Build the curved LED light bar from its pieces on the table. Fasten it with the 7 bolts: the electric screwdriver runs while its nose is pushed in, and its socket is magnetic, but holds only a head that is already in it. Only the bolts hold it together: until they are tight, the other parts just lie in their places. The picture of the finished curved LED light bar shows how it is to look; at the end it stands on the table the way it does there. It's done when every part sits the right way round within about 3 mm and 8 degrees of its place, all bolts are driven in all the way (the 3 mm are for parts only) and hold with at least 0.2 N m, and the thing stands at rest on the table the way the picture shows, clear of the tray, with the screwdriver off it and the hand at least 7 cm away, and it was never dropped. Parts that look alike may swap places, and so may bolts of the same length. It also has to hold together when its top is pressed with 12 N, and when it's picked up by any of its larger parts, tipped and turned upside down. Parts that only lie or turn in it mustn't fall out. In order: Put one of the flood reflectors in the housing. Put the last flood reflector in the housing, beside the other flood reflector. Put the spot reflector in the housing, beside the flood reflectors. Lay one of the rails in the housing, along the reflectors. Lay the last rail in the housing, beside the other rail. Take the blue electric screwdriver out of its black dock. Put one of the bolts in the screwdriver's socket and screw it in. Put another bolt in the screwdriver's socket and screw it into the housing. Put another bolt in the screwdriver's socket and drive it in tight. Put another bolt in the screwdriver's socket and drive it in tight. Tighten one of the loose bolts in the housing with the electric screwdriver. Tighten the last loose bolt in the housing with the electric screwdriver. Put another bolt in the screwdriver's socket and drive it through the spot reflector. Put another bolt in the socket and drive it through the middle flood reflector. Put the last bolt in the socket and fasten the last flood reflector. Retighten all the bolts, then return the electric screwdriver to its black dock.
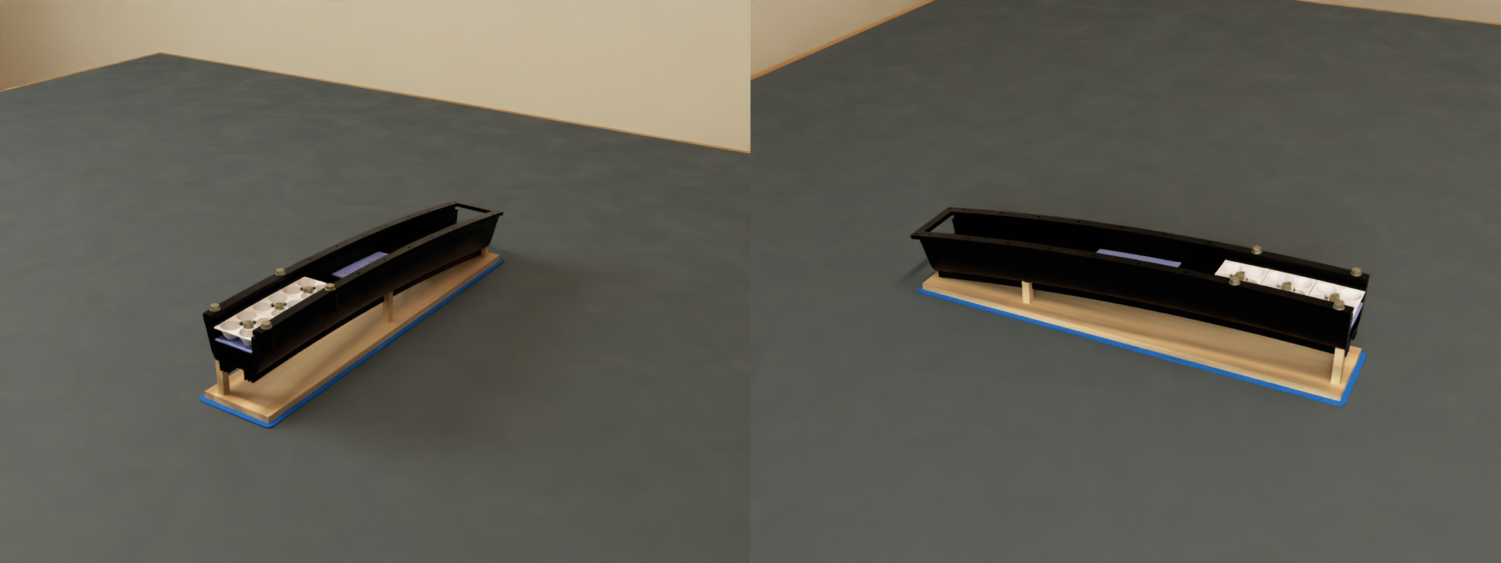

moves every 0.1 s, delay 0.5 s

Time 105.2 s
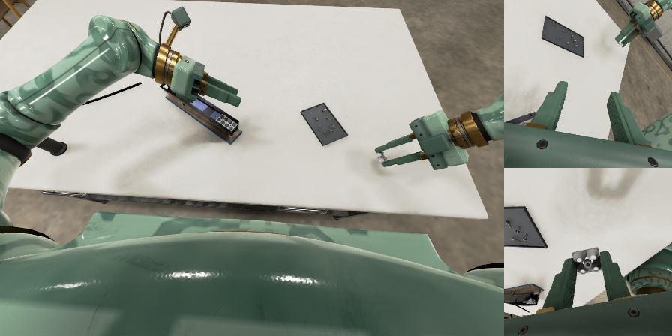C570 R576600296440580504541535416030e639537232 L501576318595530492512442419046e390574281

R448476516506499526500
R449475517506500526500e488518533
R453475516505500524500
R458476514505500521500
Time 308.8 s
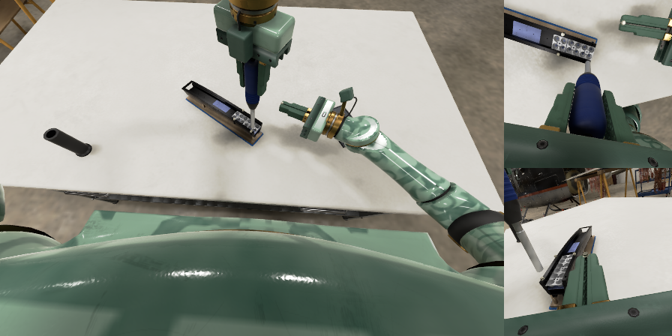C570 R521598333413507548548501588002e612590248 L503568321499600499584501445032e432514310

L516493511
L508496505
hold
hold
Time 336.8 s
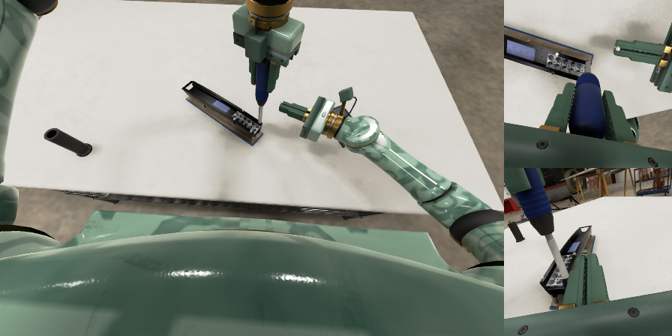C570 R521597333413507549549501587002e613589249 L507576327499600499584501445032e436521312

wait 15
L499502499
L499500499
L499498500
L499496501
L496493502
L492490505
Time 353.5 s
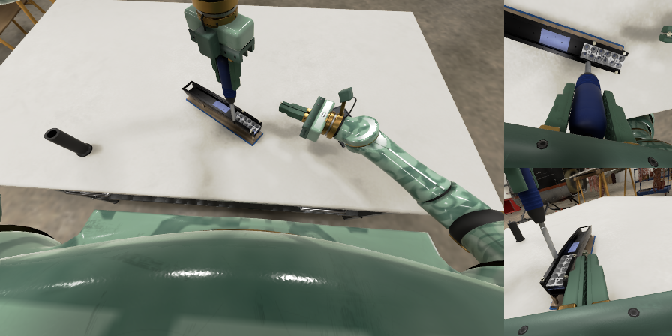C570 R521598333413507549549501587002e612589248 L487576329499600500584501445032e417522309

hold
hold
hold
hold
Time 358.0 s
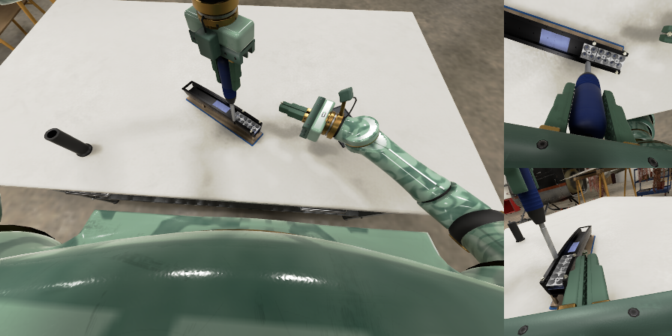C570 R521598333413507549549501587002e612589248 L487576329499600500584501445032e417523309

L505482500
L513480501
L523480503
L533480506
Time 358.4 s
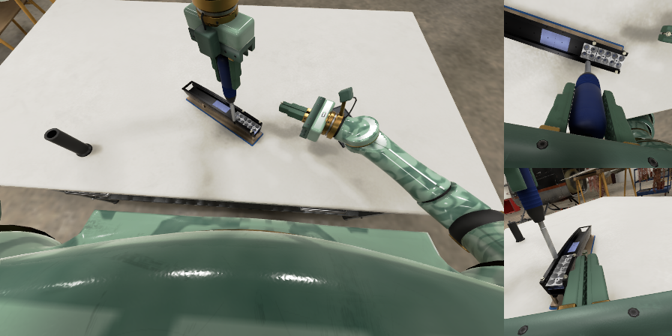C570 R521598333413507549549501587002e613589248 L487575328499600500584501445032e417522308

L542479507
L548479506
L548481505
L542484505
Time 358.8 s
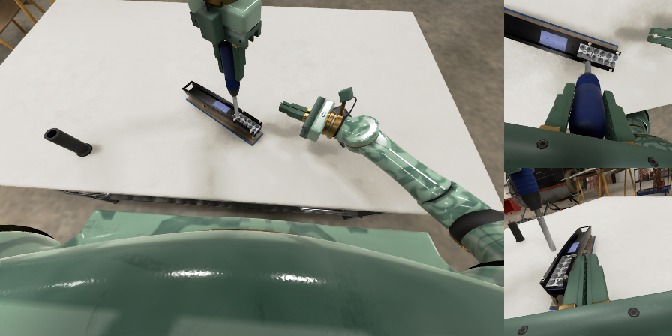C570 R521598333413507549549501587002e613589248 L493568329499600499584500445032e423516309

L533488505
L523493504
L513497502
L505499500
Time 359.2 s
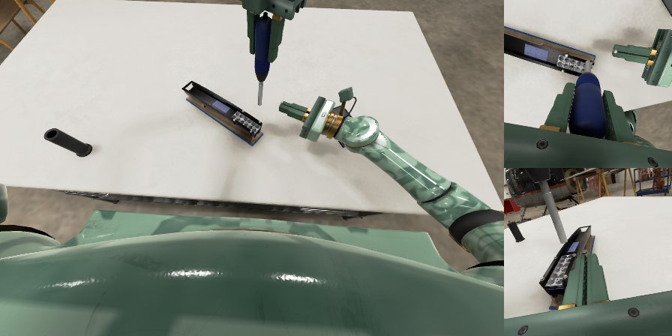C570 R521598333413507549549501587002e612589248 L511560332498600499584501445032e442511309

hold
hold
hold
hold
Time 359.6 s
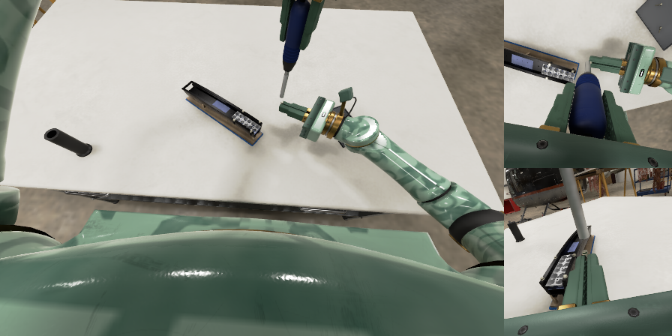C570 R521598333413507549549501587002e612589248 L522557334499600499584501445032e454510307

hold
hold
hold
hold
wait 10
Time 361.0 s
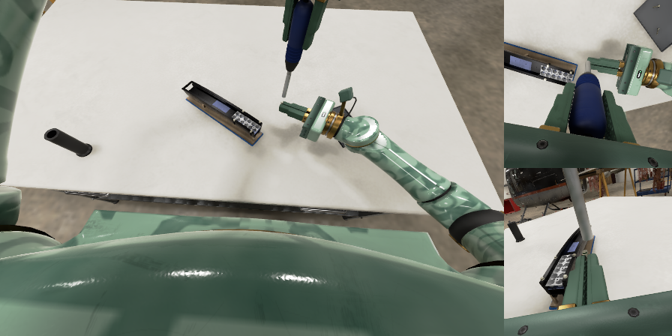C570 R521598333413507549549501587002e612589248 L522557334499600499584501445032e455510307

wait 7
L500499499
L499501497
L498503495
L497503496
L498503497
L499503498
R500499499 L500502499
L500501499
L499501499e499505502
L499502499
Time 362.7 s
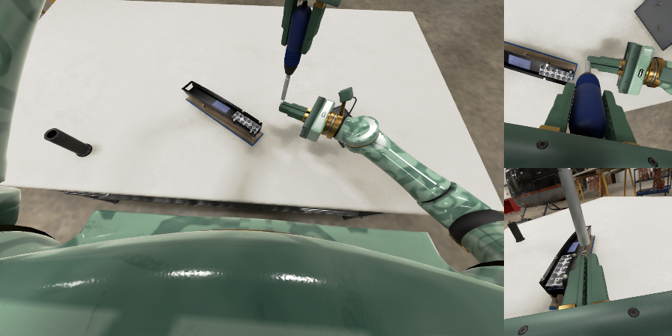C570 R521598333413507549549501587002e612589248 L521559333499600500584501445032e453511308

L499504500
L500506500
L500507499
L499506500
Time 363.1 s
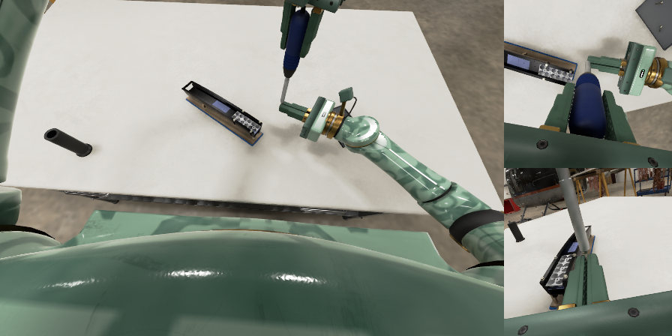C570 R521598333413507549549501587002e613589248 L521560332499600499584501445032e453512308

L499504500
R499497499 L499503499
hold
hold
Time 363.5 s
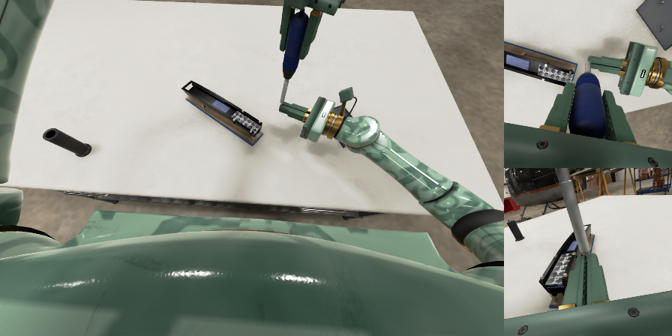C570 R521598332413508548549501587002e613589248 L521561332499600499584500445032e452513308

L500502499
hold
L500500499
L500499499
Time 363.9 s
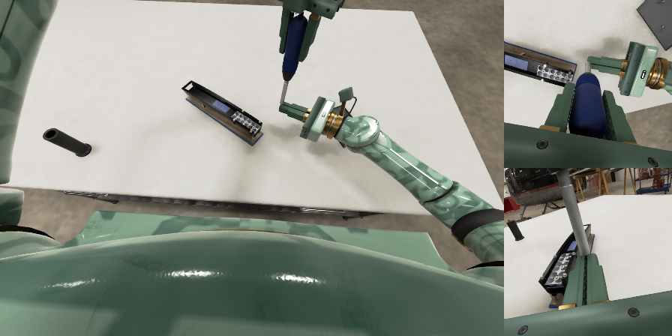C570 R521598333413508549549501587001e613589249 L521562332499600499584500445032e452513309

L500498499
L500497499
hold
hold
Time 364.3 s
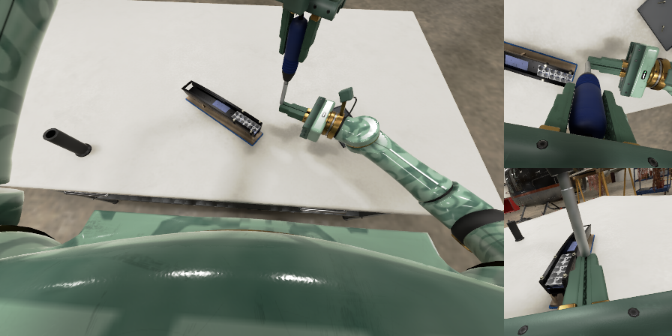C570 R521598333413508549549501587001e613589248 L521562332499600499584501445032e452513309

hold
hold
hold
hold
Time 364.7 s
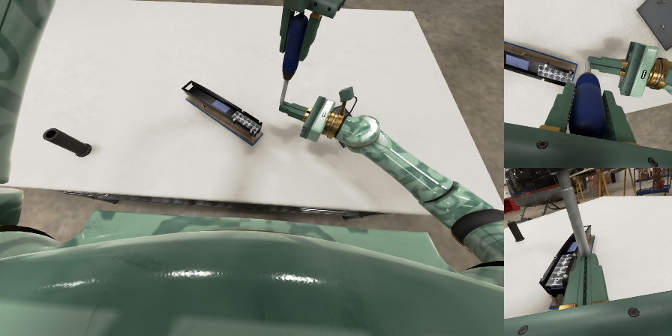C570 R521597333413507549549501587001e613589248 L521561332499600500584501445032e452513308

hold
hold
hold
hold
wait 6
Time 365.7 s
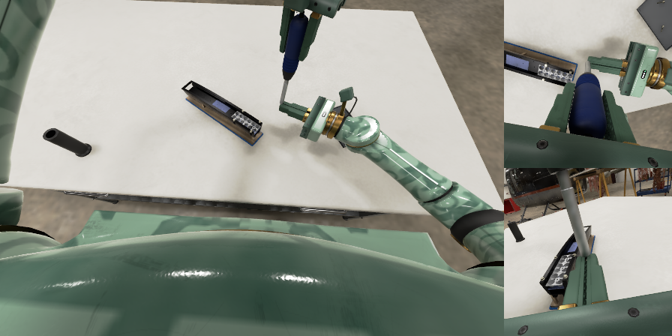C570 R521597333413507549549501587001e613589248 L521561332499600499584501445032e452513308

hold
R500500499500500500514
R500500499500500500509
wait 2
R500499499 L499497500
R503499498 L499495500
R508499497499500500500 L497494500
R515501495494500498500 L491495500
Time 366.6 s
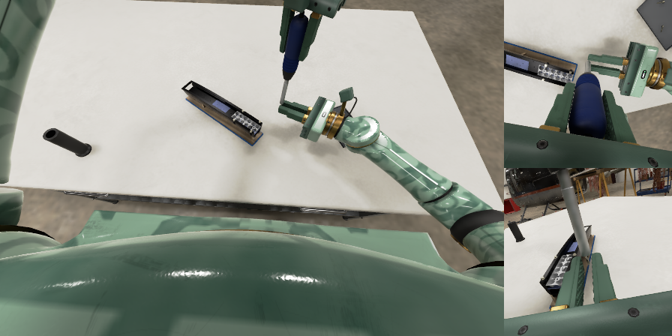C570 R521597332413507549549501587010e613589248 L521561332499600500584501445032e452513308

R520504494487501495500 L481498500
R525508494477503492500 L470503500
R529511495470505490500 L462508500
R531512497468508489500e522448515 L461511500
R530511498468510488500 L462512501
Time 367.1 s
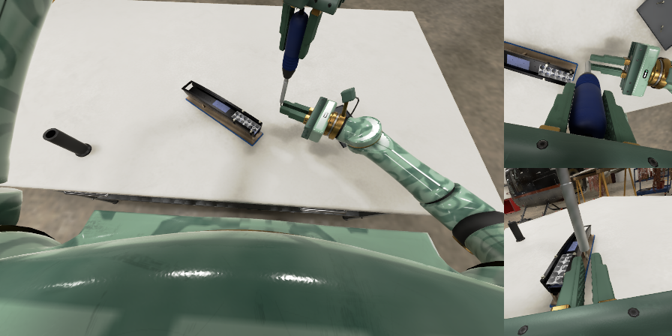C570 R523597332413508548549502587010e616587247 L520560332499600499584501445032e451512308

R531512499467513486500 L464513501
R535514500464518483500 L466515500
R538516500463522480500 L473514500
R539515498465525479500 L483512499
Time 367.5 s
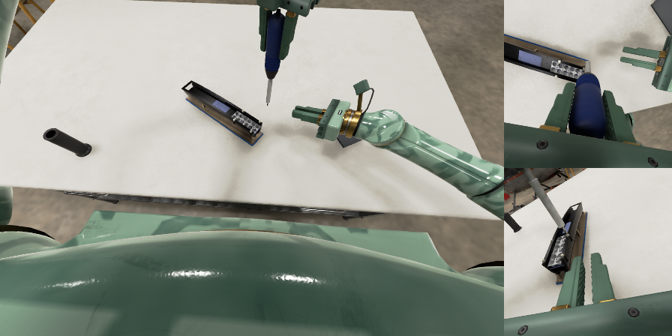C570 R534601330418535546555525580010e628565253 L507562333499600500584500445032e436514310

R539514496467528478500 L492508499
R538513496471530476500
R535512497476528476500
R529511497481524479500 L499499499
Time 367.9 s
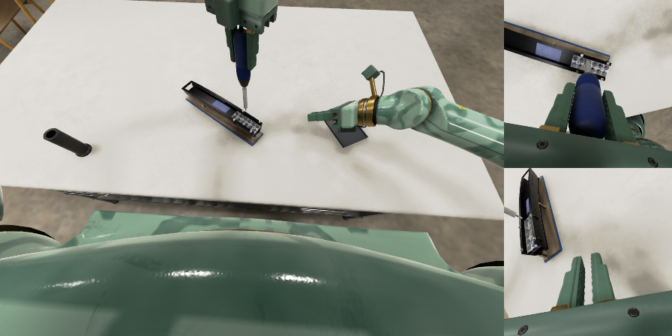C570 R548607329438570535577543547010e629556258 L493569333499600500584500445032e423518309

R521509497487518483500
R512507498492511489500
R505505498496506494500
hold
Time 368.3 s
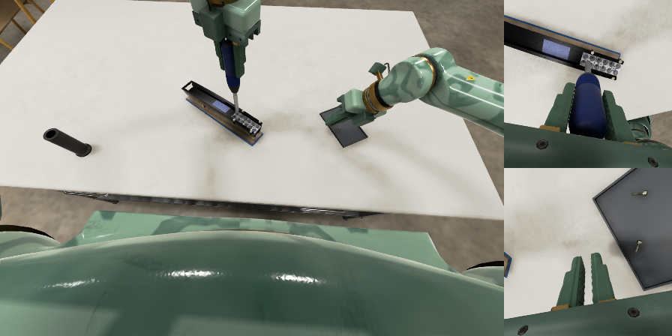C570 R565613328476596515597525495010e625551268 L490572333499600499584501445032e421520309

hold
hold
hold
hold
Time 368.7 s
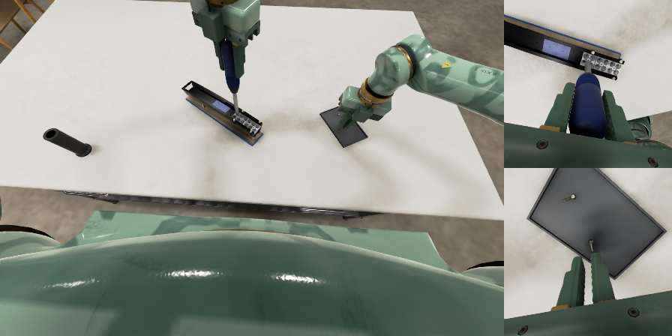C570 R573617327498600502595502470010e621550274 L489572333499600499584501445032e421520309

hold
hold
hold
hold
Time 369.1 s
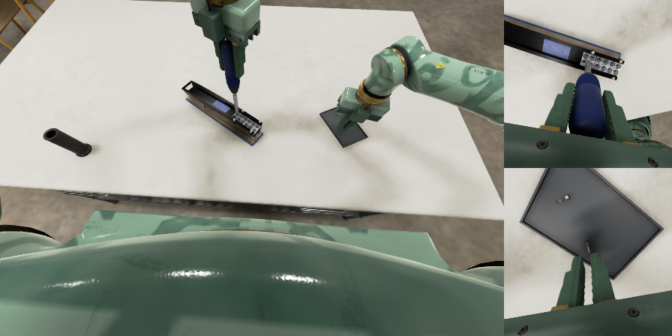C570 R573617327499600501595501469010e621550274 L489572333499600499584501445032e421520309

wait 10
L500499500
L501501500
L501502500
hold
L500501499
L500501499
L499501499
